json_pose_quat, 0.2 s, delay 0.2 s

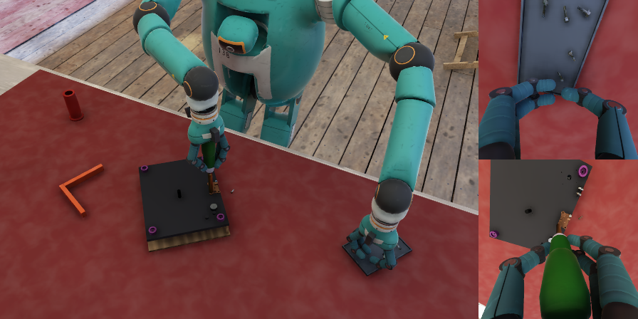R 518 106 174, -1 3 -100, -90 44 2, 17, tips 0 -17 145, 12 21 146, -12 13 146. L 503 531 23, 0 0 -100, 39 92 0, 7, tips 0 13 129, 12 -12 131, -12 -12 130. Base. Camera 1147 494 918, -64 -31 -70, -44 90 1
{"right": {"position": [0.518, 0.106, 0.174], "rotation": [0.005, -0.529, 0.849, 0.013], "gripper": 0.017, "thumb": [0.000, -0.017, 0.145], "index": [0.012, 0.021, 0.146], "middle": [-0.012, 0.013, 0.146]}, "left": {"position": [0.503, 0.531, 0.023], "rotation": [0.000, 0.199, 0.980, 0.000], "gripper": 0.007, "thumb": [0.000, 0.013, 0.129], "index": [0.012, -0.012, 0.131], "middle": [-0.012, -0.012, 0.130]}, "base": [0.000, 0.000, 0.000]}

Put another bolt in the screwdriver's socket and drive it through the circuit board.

{"right": {"position": [0.518, 0.105, 0.166], "rotation": [0.004, -0.528, 0.849, 0.012], "gripper": 0.002, "thumb": [0.000, 0.004, 0.135], "index": [0.012, -0.002, 0.136], "middle": [-0.012, 0.003, 0.142]}, "left": {"position": [0.482, 0.540, 0.007], "rotation": [0.000, 0.138, 0.990, 0.000], "gripper": 0.008, "thumb": [0.000, 0.013, 0.130], "middle": [-0.012, -0.012, 0.131]}}
